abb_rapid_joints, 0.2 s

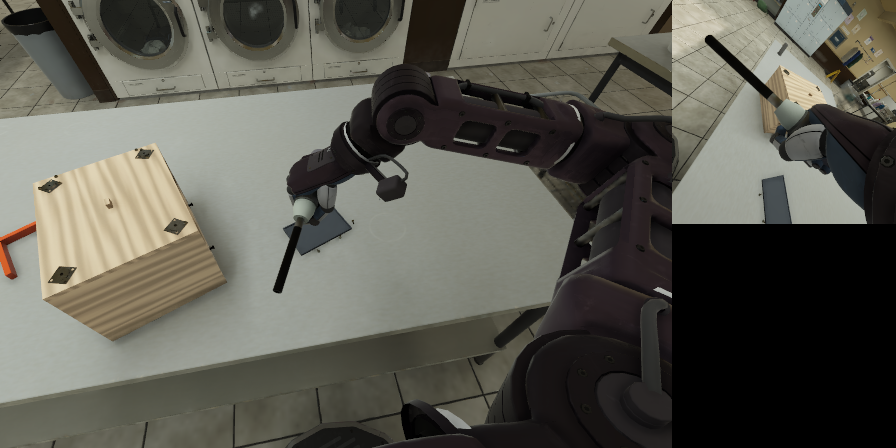R joints 77 68 -69 129 92 -61 0, 399 -134 290, 1 3 -100, 49 87 3, 0, tips 29 53 86, 16 30 59, 5 29 59, -7 26 55, -18 25 53. Torso joints 689. Base. Head -26 51. Camera 119 -36 644, 56 -27 -78, -44 -90 0
MoveAbsJ [76.8,67.8,-68.7,129.4,92.1,-61.4,0.5], vmax, fine, tool0;
g_MoveTo 0.0;
Set_thumb [29.5,53.3,86.2];
Set_index [16.4,30.0,58.8];
Set_middle [4.7,28.7,58.7];
Set_ring [-7.4,25.5,55.0];
Set_little [-18.2,24.7,53.3];
Set_torso [689.4];
Set_base [0.0,0.0,0.0];
Set_head [-25.8,51.4];

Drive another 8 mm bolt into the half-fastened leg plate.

MoveAbsJ [76.5,69.0,-72.3,128.3,92.5,-62.7,11.9], vmax, fine, tool0;
Set_thumb [28.4,55.6,85.2];
Set_index [16.8,39.0,45.8];
Set_middle [3.8,37.7,49.7];
Set_ring [-9.1,35.3,45.5];
Set_little [-18.7,33.7,40.2];
Set_torso [691.6];
Set_base [0.0,0.1,0.0];
Set_head [-25.7,51.4];
